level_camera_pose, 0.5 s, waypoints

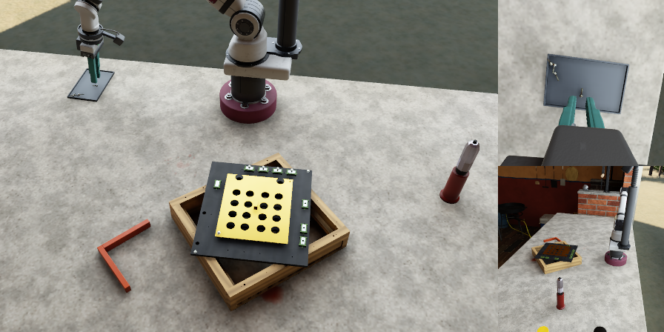R -471 923 1231, -15 99 3, 15 -1 99, 15. Camera 966, 0 73 68, 100 0 0
R382731558485599503515499599015

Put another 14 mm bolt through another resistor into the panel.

R382734558485599503521500598015
